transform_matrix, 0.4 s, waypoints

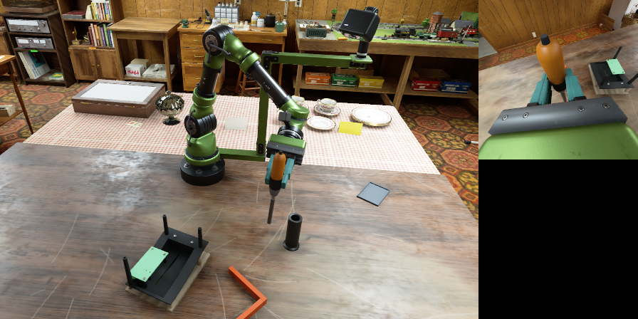R 367 264 1024, 90 -22 -39, -22 -97 4, 30. Camera 1036 231 1515, -83 -7 -55, -10 99 2
matrix: 0.387 -0.221 0.895 0.367 -0.050 -0.974 -0.219 0.264 0.921 0.040 -0.388 1.024; gripper: 0.030

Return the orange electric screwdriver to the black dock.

matrix: 0.448 -0.021 0.894 0.329 -0.006 -1.000 -0.021 0.323 0.894 0.004 -0.448 1.026; gripper: 0.000
